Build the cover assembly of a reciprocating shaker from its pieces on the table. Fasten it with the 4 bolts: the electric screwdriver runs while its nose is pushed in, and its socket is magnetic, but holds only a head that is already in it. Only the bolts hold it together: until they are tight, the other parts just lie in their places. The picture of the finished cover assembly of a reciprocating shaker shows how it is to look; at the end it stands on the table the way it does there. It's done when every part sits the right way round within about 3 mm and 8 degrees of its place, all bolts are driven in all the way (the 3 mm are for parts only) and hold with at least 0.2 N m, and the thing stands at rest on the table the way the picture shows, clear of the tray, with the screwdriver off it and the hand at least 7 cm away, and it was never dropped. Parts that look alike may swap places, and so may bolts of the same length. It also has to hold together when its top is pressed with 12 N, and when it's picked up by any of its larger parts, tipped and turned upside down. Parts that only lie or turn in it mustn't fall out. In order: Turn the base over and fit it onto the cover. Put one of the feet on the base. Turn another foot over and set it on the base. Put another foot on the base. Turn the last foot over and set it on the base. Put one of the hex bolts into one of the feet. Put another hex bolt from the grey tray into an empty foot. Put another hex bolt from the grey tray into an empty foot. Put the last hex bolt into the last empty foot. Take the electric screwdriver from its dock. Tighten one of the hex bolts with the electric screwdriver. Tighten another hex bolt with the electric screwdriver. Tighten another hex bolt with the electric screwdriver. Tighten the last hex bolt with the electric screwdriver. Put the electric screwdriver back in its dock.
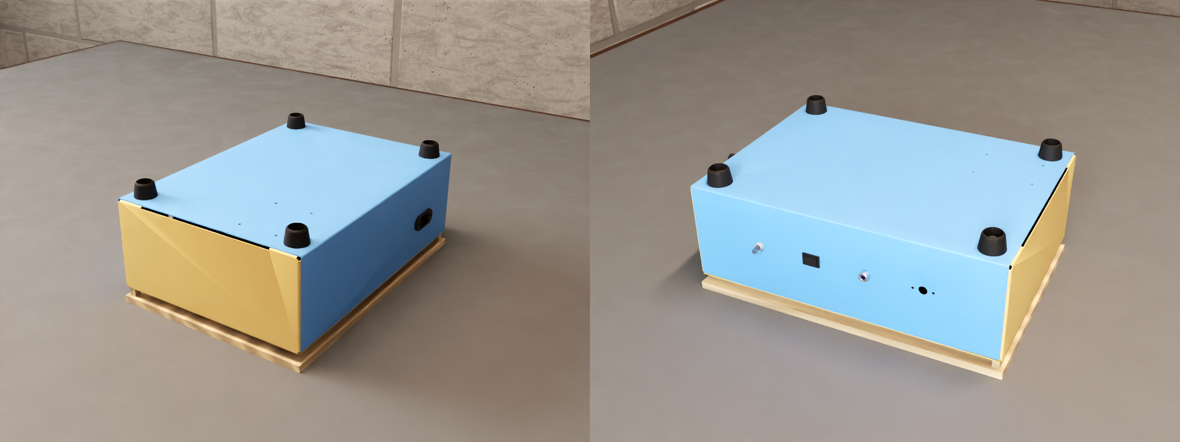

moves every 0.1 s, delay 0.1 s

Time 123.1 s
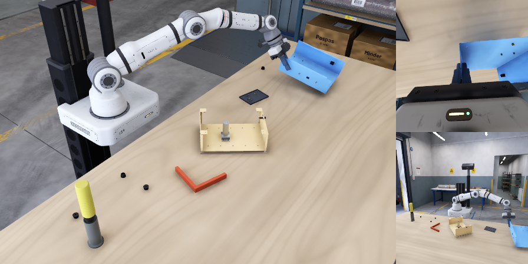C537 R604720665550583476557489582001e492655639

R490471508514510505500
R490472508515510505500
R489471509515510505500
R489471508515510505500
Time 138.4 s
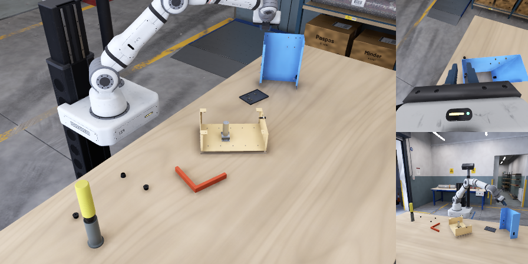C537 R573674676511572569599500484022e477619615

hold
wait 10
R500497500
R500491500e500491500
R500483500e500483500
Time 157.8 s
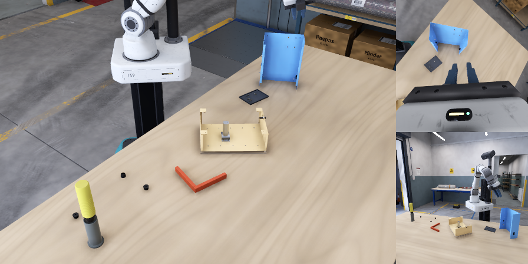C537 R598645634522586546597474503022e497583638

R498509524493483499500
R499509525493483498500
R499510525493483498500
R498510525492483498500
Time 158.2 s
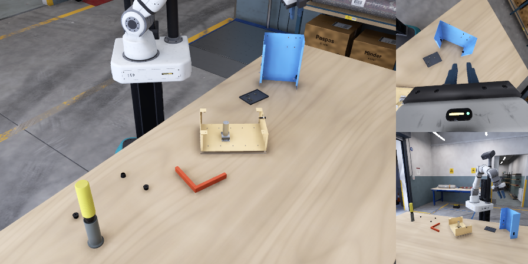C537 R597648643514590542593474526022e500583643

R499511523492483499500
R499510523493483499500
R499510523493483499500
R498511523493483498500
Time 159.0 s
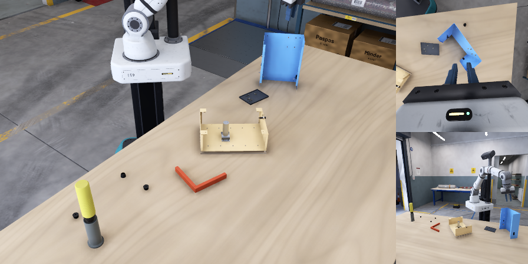C537 R596658662502597526568480571022e504585655

R500513523493483498500
R500514521493483499500
R499515519493483499500
R499516518493483498500
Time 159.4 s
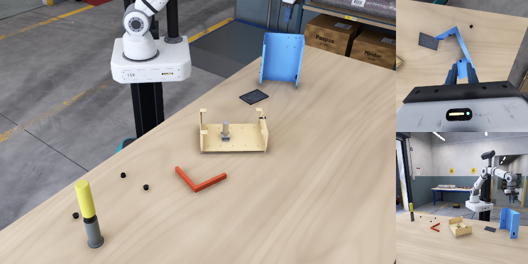C537 R596664672498599514545489589022e505586661

R499517517493484498500
R500518514493485498500
R501519511494487498500
R500519508495490499500
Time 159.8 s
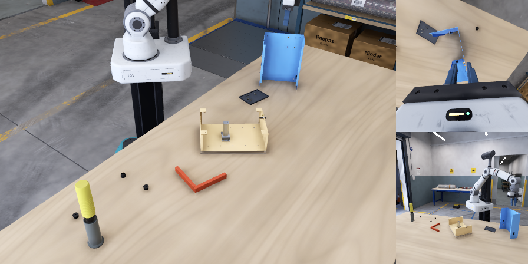C537 R596671679499600504524497597022e507588667

R499517504497493500500
R500513502
R500508500
R499503500500500499500
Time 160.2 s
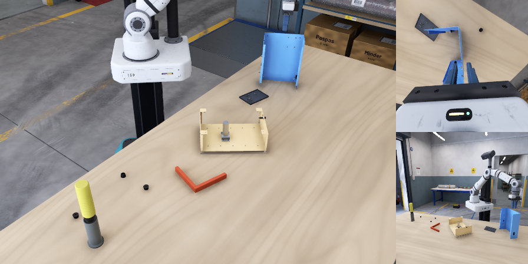C537 R596677681499600500515500599022e508590670

hold
hold
hold
hold
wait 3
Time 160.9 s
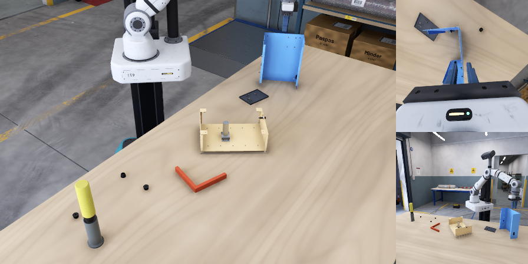C537 R596678681500600500515500599022e508590670

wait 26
R501502500
R501505500
R501511499
R501517499
R501520499500500501500
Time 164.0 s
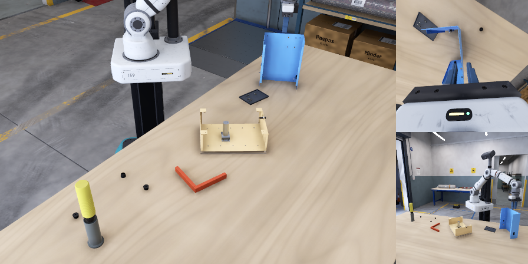C537 R596680681500600500515500599022e509590670

R501519500
R500514499
R499509499
R500504499
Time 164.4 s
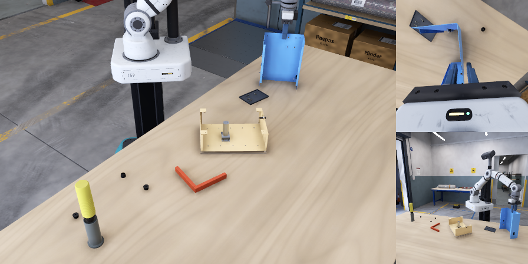C537 R596687680499600500515500599022e511593670

hold
hold
R499499500500500500478
hold
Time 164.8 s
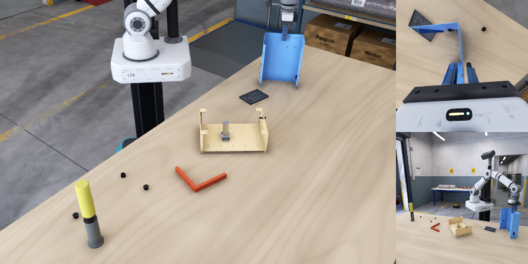C537 R596689680499600500515500599022e512594670

R500500500
hold
hold
hold
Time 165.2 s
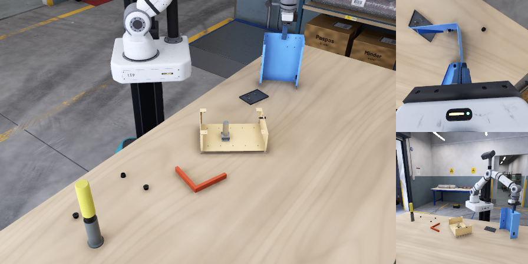C537 R596689680499600500515500599001e512594670

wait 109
R500499500
R500494500
R499488499501501499500
R496480494502502497500
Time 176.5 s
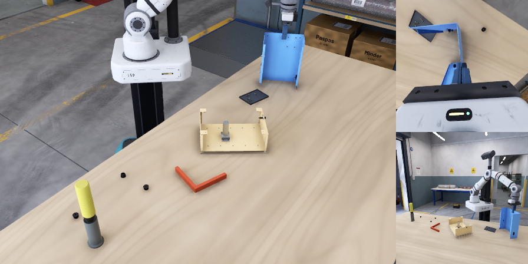C537 R596688680499600500515500599000e511593670

R492473486503503496500
R486471476505505494500
R481473467508508491500
R475478460509509489500
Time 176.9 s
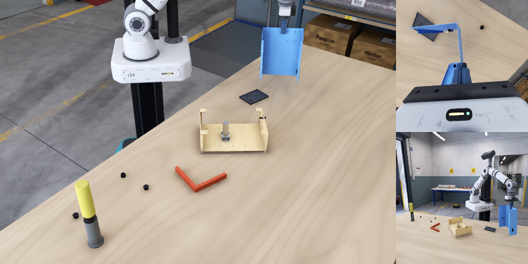C537 R592679673507600507521492597000e504585666

R473481457510510489500
R471484457510510490500
R470486457509510490500
R469489456509510490500
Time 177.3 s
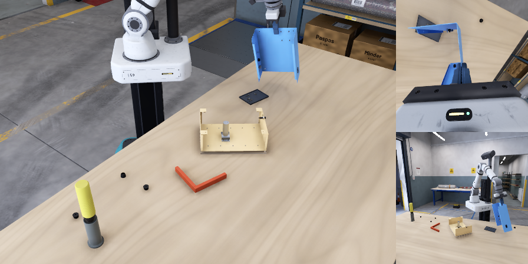C537 R581672656525595520531473591000e488572655

R468492455509510490500
R469495456509510490500
R469496457509510489500
R468497459509510489500
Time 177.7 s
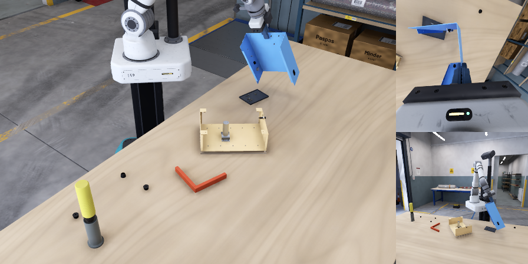C537 R570669640540587527537457582000e473566648

R468498458509511489500
R468499458509511489500
R468500459510510489500
R468501459510510488500
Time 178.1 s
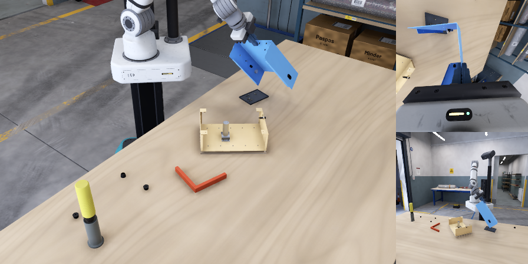C537 R556669621561573531540438568000e464563642

R469502459510510488500
R468503460510511488500
R468505461510511488500
R467506462510511488500
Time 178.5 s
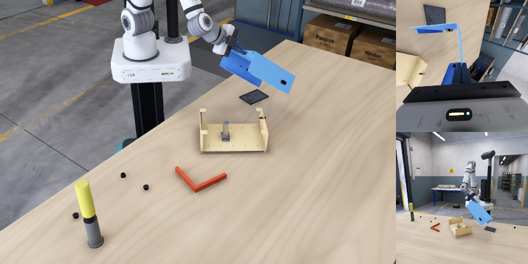C537 R543670604576557530537423552001e460564633

R467508462511510488500
R469509462511510488500
R470511462511510487500
R471511463511511487500
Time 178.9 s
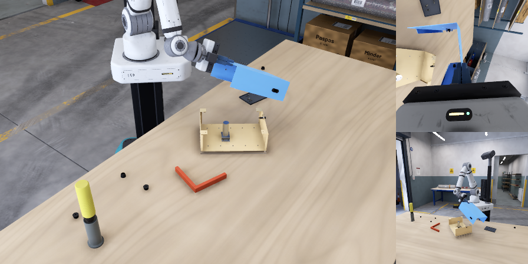C537 R530674588589539525529411534001e457569618

R470512464511511487500
R470514465511510487500
R471518467510510487500
R474522470510510487500
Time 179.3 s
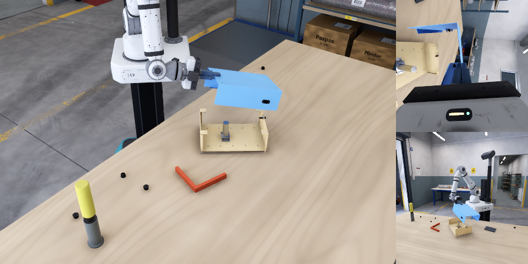C537 R519679575596522517519403518001e452580600

R478524475510509488500
R483525481508507490500
R488524487505506492500
R494520494503504494500
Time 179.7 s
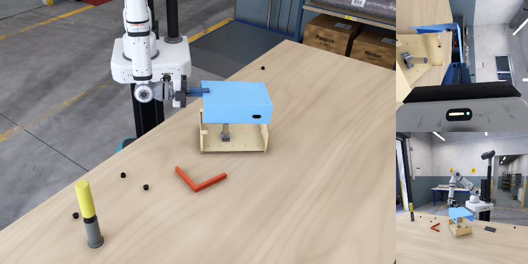C537 R509690564600505505505400503001e447595583

R497514498
R499508500
R500504500501500497500
R500501501501500496500
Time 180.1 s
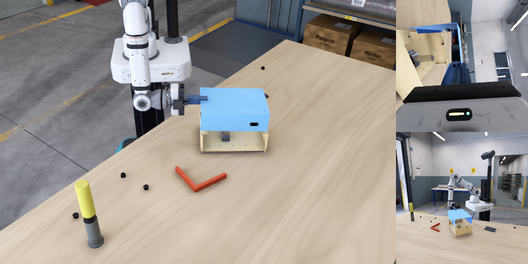C537 R507696562600502502502400501001e446603577

hold
hold
R500498500500500497500
hold
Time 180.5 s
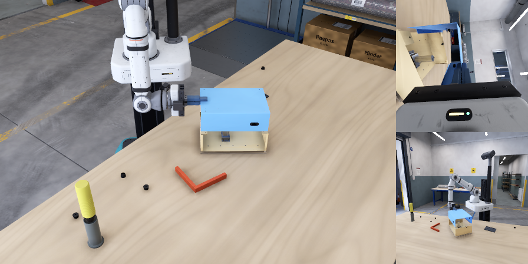C537 R508696562600500502500400500001e447604576

hold
R500498501
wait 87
R500499500501500497500
R500500499502500497500
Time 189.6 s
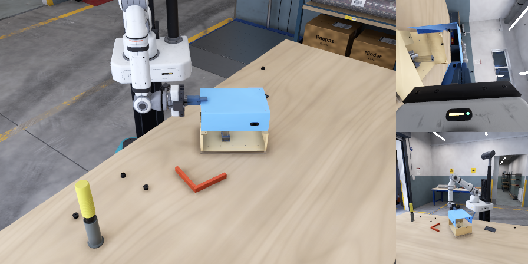C537 R508696562600500502500400500001e447605576

R500502497503500498500
R500502497503500498500
R501502497503500497500
R501503498502500497500
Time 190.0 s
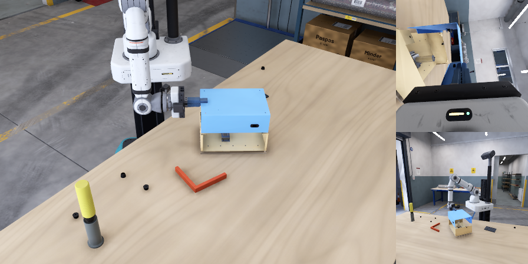C537 R508698561600499502499400497001e447606575

R501504499
R500504500501500498500
R500503500
R500502500501500498500
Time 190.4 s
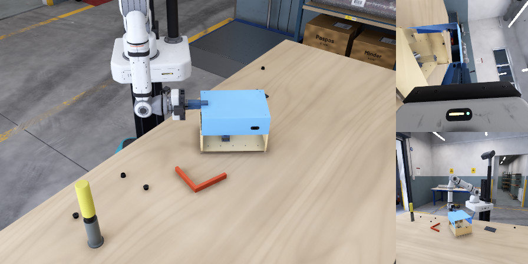C537 R508700561600499502499400495001e447609574

R500501500
hold
hold
hold
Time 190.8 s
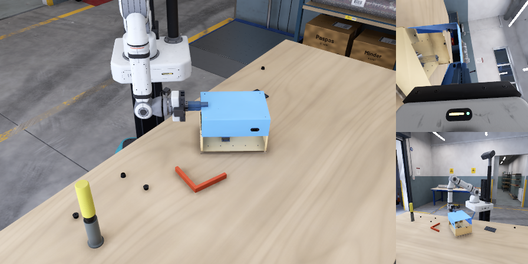C537 R508701561600499502499400494001e447610573

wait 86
R500498501
R500498502
R500498503
R500499503
hold
R499499503
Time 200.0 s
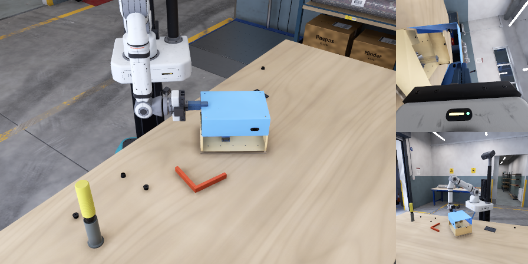C537 R508701561600499502499400494001e447610573

R499499503499499498500
R500500503
R500501503499499498500
R500501503499499498500
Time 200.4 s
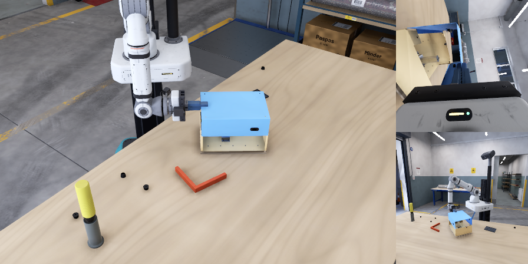C537 R508702562600499502499400495001e447610573

R499502503499500498500
R499503502499500498500
R499504502499500498500
R499504502499500498500
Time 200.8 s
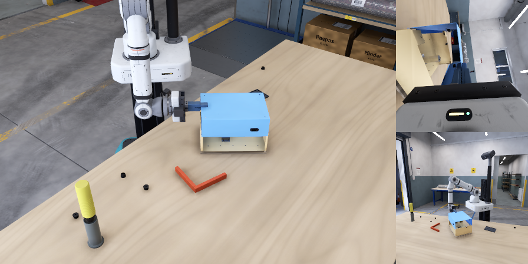C537 R508703562600499502499400498001e448611572

R499504501499500499500
R500503500
R500503500500500499500
R500503500
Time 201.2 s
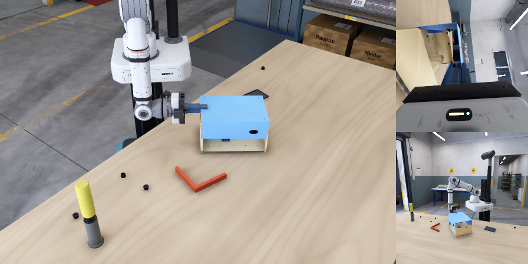C537 R508705563600500502500400500001e447613572

R500503500501500499500
R500503500
R500503501500500500500
R500503501
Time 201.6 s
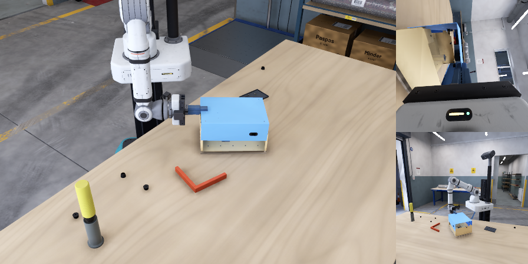C537 R508707562600501502501400499001e448614571

R500503501500500499500
R500504500500500499500
R500503500
R499502501500500499500
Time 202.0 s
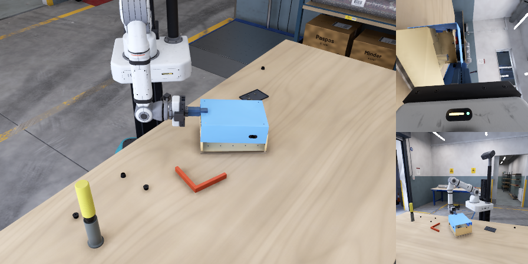C537 R508710563600504502504400500001e448615571

R500503501500500500500
R500504501
R500503501500500499500
R500503501500500499500
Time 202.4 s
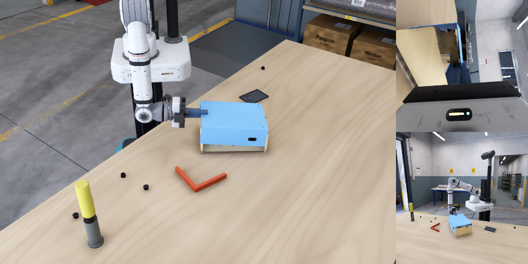C537 R508712563600506502506400500001e448615570

R499502500
R499502500501500499500
R499502500501500499500
R499501500500500499500
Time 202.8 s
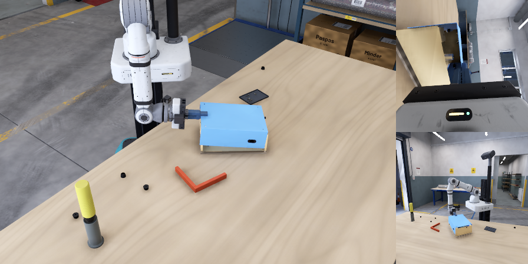C537 R508713563600507502507400500001e448616570

hold
hold
hold
R500498501
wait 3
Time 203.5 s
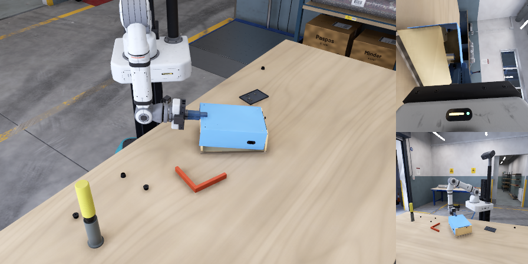C537 R508714563600508502508400500001e448616570

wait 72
R499498500
hold
R499499499
R499499499500500499500
R499499499
hold
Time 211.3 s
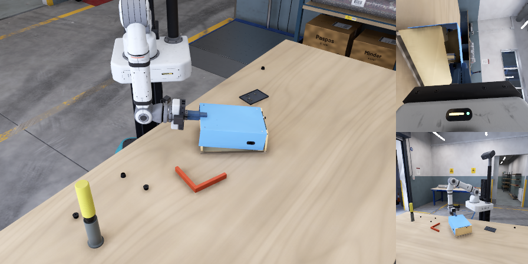C537 R507714562600509502509400500001e447616570

R499499499500500500523
hold
hold
hold
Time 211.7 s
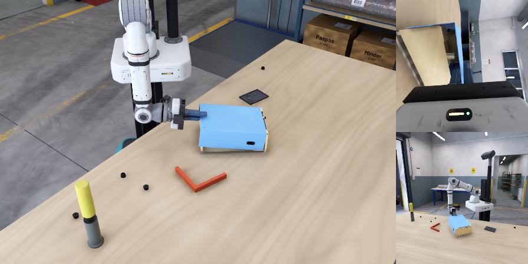C537 R507714562599510502510401500012e447616570

R500500500
hold
hold
hold
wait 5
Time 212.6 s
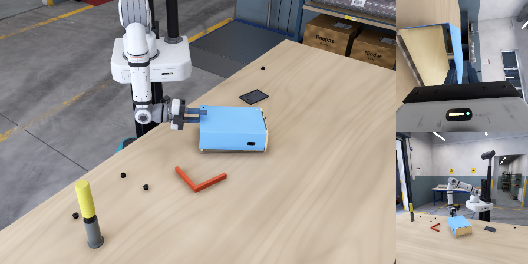C537 R507714562600509502509400500024e447616570

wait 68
R500500501500500503500
R500500501500500506500
R500501501500500510500
R500501501500500512500
R500502502500500513500
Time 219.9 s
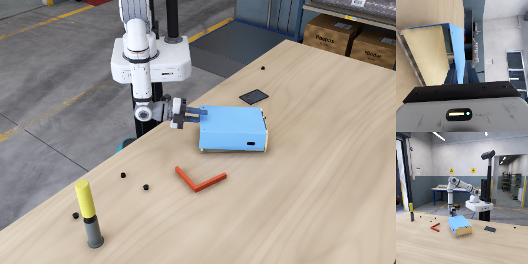C537 R507715562599517502517401500024e448612572

R501502502499500513500
R501502502500500513500
R501502501500500513500
R500502501500499513500
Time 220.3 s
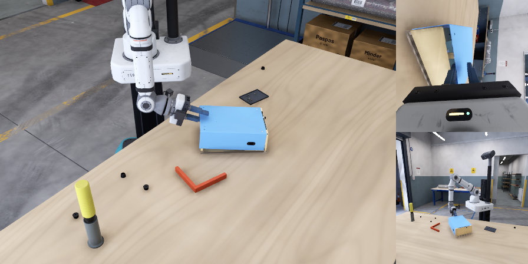C537 R508716563594535502535406500024e450604577

R500502501500500512500
R499501501500500511500
R498500501499500508500
R496498500500500505500
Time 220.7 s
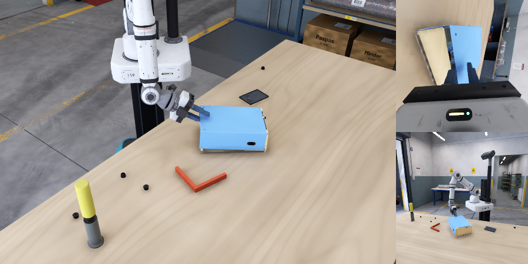C537 R508717563587549502549413501024e452597583

R495496500
R494496500
R496497500
R498498500
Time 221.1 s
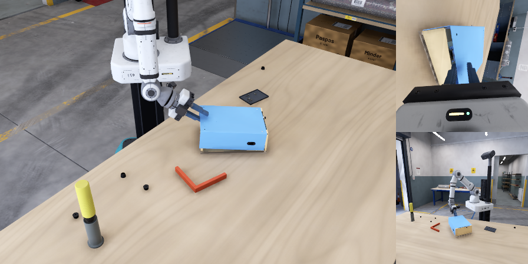C537 R506716563584554502554416501024e451594585

hold
hold
hold
R500499500
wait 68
R498498500
R497498500
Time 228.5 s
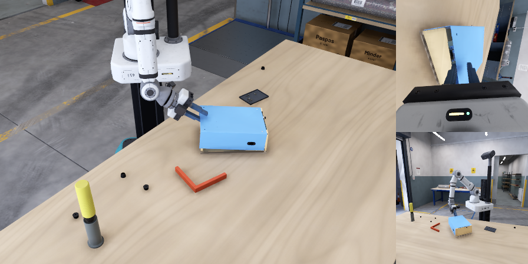C537 R505716563584554502554416501024e451594585

R496498499
R495498499
R496500500
R497502501
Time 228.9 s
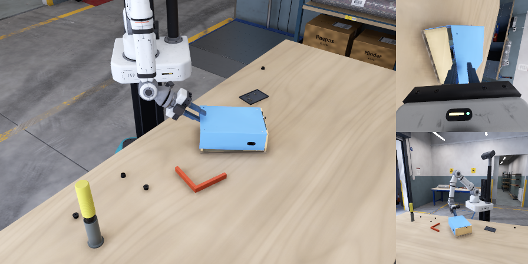C537 R504715563584554502554416501024e450593585

R499503500
R499502500
R499502500
R499503500
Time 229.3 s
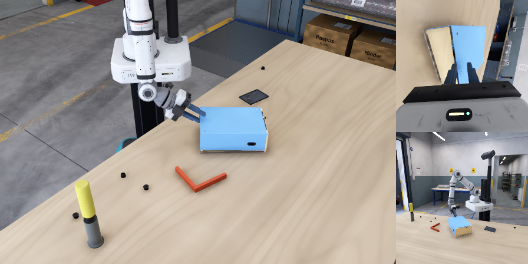C537 R503716563584554502554416501024e449594584

R500503500
hold
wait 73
R501499501
R502497501
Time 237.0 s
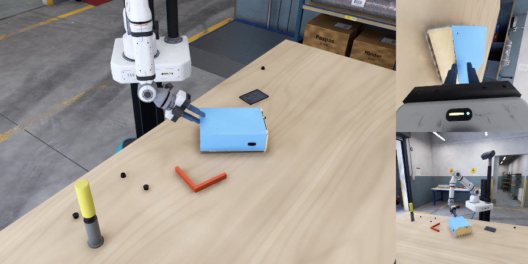C537 R503717563584554502554416501024e449595583

R502494501
R503493501
R501496501
R499500501
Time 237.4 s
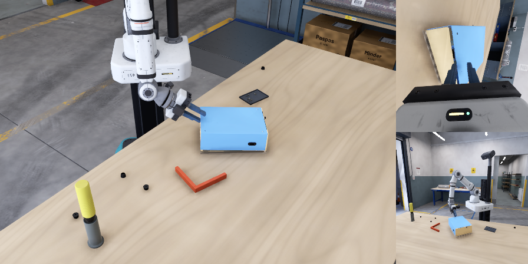C537 R504716563584554502554416501024e450594585

R498502500
R499503500
R499504500
R499505500
